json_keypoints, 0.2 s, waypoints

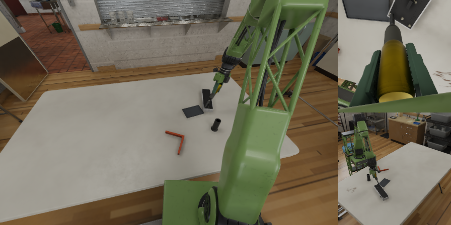R 727 -100 184, -17 16 -97, 59 -77 -23, 34. Base. Head 2 48. Camera 19 198 747, 67 2 -74, 3 -100 0
{"arm": {"points": [746.8, -119.2, 300.2, 710.5, -78.8, 189.8, 742.5, -120.7, 177.3]}, "base": [0.0, 0.0, 0.000], "head": [0.034, 0.836]}

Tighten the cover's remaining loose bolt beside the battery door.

{"arm": {"points": [741.6, -93.9, 305.0, 710.5, -68.0, 189.9, 737.1, -103.4, 183.4]}, "base": [0.0, 0.1, 0.000]}
